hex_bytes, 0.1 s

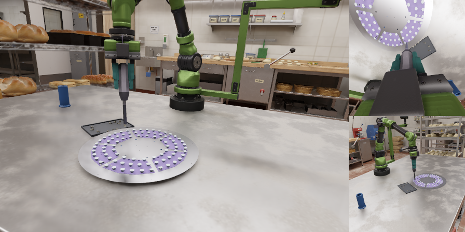R -144 105 608, 2 100 -4, -97 1 -23, 30. Camera 263, 2 30 95, 100 -5 0

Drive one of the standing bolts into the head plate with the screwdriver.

8287E48318057D884EFF8
